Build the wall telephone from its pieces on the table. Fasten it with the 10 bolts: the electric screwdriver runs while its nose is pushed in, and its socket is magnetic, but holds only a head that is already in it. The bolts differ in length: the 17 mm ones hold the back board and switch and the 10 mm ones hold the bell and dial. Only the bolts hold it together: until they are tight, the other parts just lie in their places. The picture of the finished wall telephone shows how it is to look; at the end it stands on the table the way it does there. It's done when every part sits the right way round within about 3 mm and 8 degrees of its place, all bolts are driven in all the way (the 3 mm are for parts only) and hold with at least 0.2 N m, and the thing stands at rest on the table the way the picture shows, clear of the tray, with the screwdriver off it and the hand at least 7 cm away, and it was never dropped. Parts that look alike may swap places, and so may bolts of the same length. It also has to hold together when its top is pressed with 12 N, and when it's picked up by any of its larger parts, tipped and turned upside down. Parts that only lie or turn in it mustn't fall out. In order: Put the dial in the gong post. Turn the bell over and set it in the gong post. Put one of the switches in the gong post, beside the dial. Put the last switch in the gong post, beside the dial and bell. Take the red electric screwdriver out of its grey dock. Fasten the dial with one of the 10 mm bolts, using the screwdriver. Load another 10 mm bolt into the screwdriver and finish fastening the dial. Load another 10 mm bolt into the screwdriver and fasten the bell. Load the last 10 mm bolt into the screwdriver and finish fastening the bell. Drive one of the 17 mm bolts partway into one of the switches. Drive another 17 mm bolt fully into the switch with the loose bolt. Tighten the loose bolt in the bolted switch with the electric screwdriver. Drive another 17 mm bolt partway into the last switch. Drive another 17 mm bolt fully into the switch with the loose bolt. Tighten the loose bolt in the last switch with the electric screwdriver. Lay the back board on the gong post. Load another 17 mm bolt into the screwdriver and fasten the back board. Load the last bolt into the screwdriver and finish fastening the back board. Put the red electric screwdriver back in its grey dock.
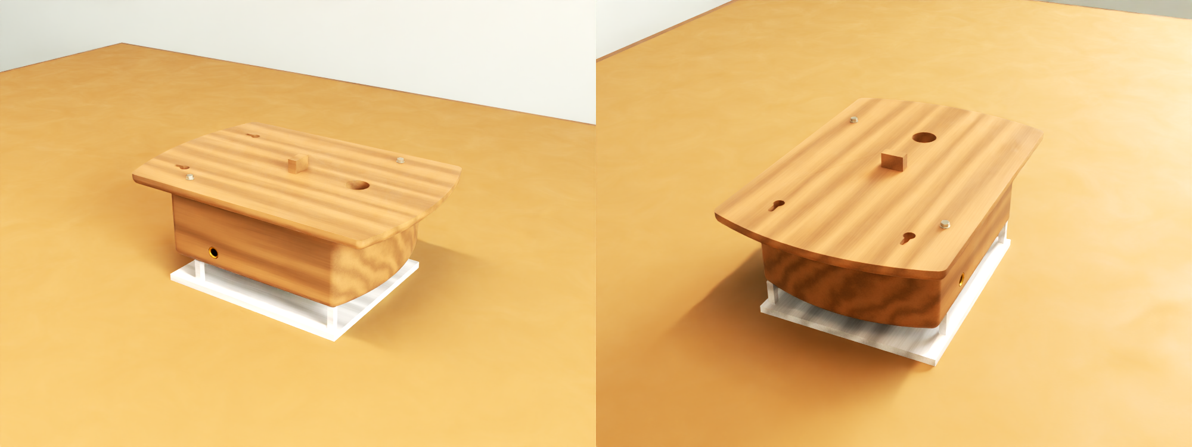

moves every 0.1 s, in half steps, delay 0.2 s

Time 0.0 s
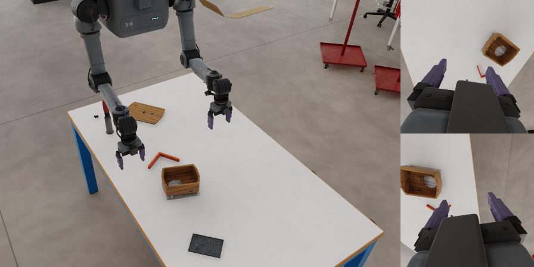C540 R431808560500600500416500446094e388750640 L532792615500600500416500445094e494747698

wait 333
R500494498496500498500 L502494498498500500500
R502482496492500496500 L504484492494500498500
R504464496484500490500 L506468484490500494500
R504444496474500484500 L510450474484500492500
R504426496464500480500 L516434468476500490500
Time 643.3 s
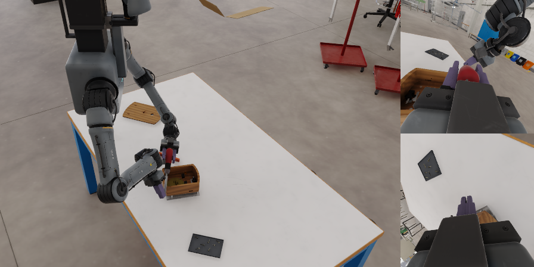C540 R466854551540585467419550530002e424780496 L470832592498500400400490502040e430787712

L496500498498516464500
L496500498497512472500
L498500497499506487500
hold
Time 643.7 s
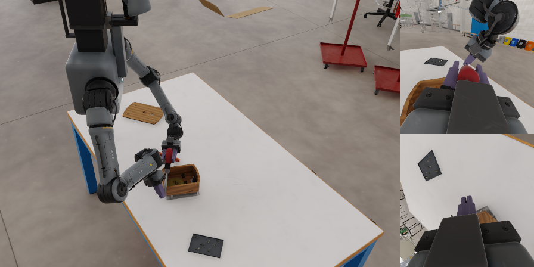C540 R466854551540585467419550530001e424780496 L469832592487501401402514513040e438784711

hold
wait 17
L501500497499500498500
L499500498499506487500
L496498498498512473500
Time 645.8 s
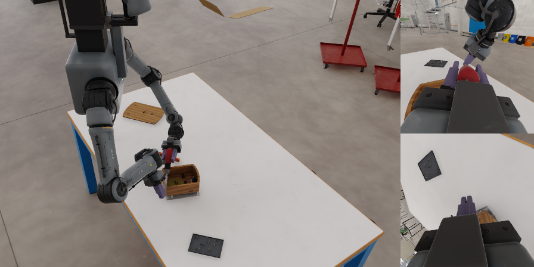C540 R466854551540585467419550530002e424780496 L469832592486501401402516514040e438784711

L496498498498516469500
L496500498497516467500
R500500500 L496500498497516467500
L496500500497516467500
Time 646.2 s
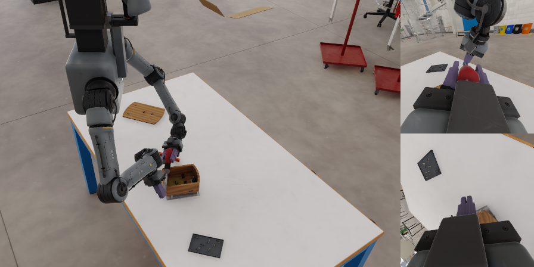C540 R466854551540586468419550530001e424780496 L468832592476504403410537523040e445781709

R501498502 L497500499496516465500
L498502501497516467500
L498502501499512478500
hold
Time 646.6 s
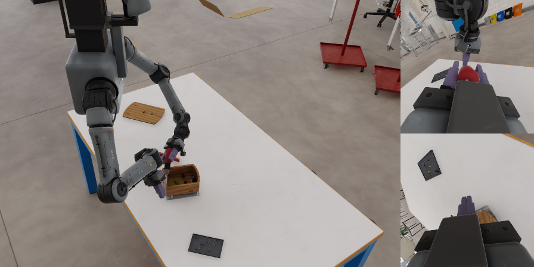C540 R466854551540586468419550530001e424780496 L467833592466509407426559533040e453776707

hold
hold
hold
hold
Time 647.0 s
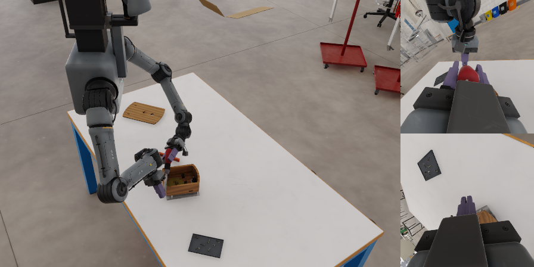C540 R466854551540586468419550530002e424780496 L467833592464510407429562534040e454775707

hold
L499500498
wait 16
R500498500500500500514
R500500500500500500507
hold
hold
hold
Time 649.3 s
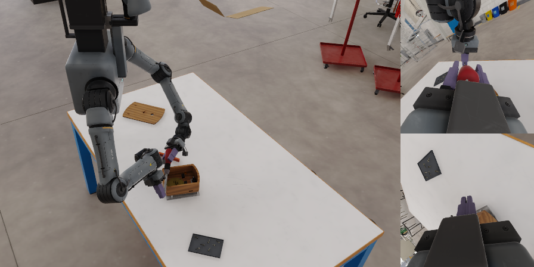C540 R465854551540586468419550530002e424780496 L467833592464510407429562534040e454775707

hold
hold
R498494504 L501496506
R493482509e474504499 L503490517
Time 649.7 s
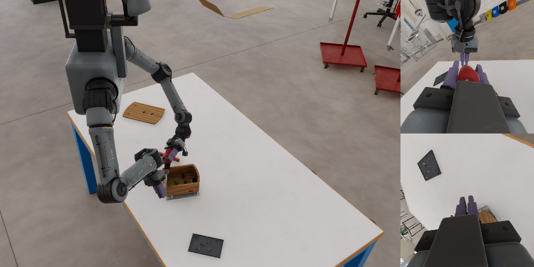C540 R465854551540586468419550530008e424780496 L467833592464510407429562534040e454775707

R485476511 L503488524
R484472512 L503488524
R489478509 L500488516
R497490502 L501494509
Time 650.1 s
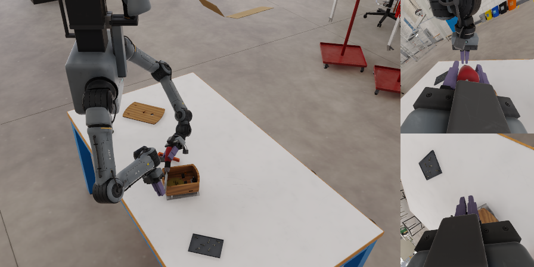C540 R463850553540586468418550530008e415782496 L467831595464510407429562534040e454773710

R502496499
hold
R500500500
hold
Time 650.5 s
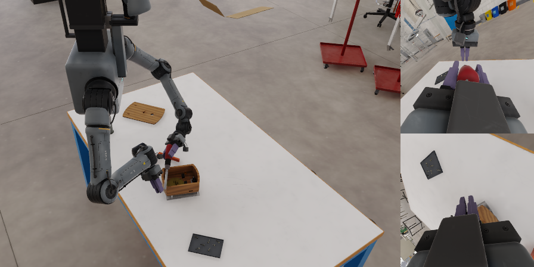C540 R462847554540586468419550530008e414782496 L468830597464510407429562534040e453773711

hold
hold
hold
hold
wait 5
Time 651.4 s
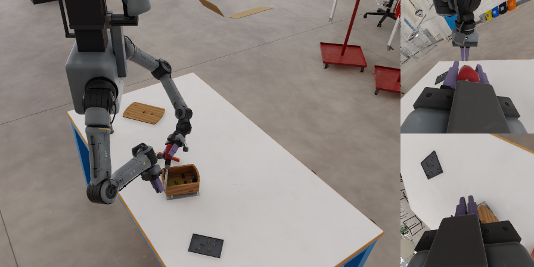C540 R462847554540586468419550530008e414782496 L467830597464510407429562534040e453773711

hold
hold
hold
hold
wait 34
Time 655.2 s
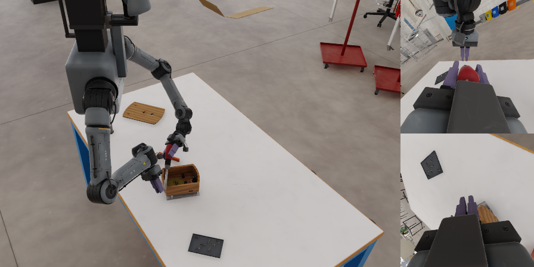C540 R462847554540586468419550530008e414782496 L467830597464510407429562534040e453773711

hold
hold
hold
hold
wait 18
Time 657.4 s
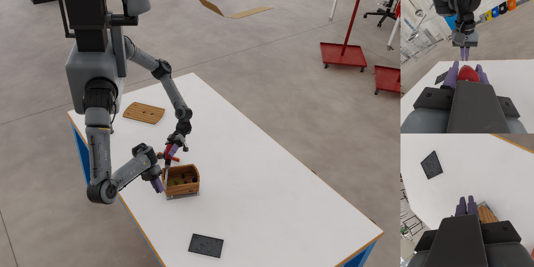C540 R462847554540586468419550530008e414782496 L467830597464510407429562534040e453773711

hold
hold
hold
hold
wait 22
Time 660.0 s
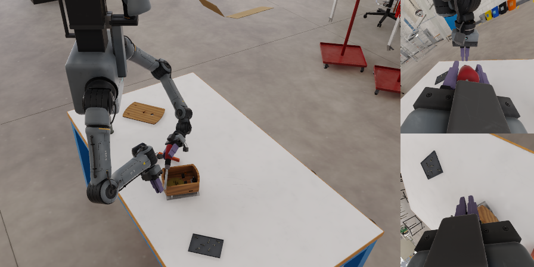C540 R462847554540586468419550530008e414782496 L467830597464510407429562534040e453773711

hold
hold
hold
hold
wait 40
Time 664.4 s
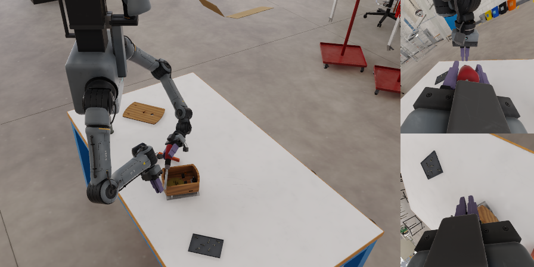C540 R462847554540586468419550530008e414782496 L467830597464510407429562534040e453773711

hold
hold
hold
hold
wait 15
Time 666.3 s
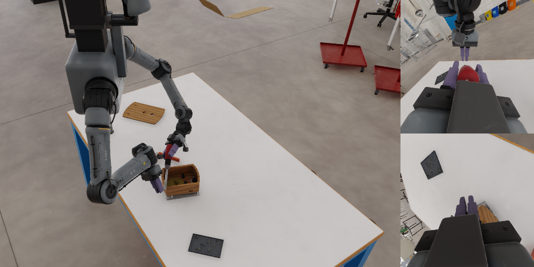C540 R462847554540586468419550530008e414782496 L467830597464510407429562534040e453773711

hold
hold
hold
hold
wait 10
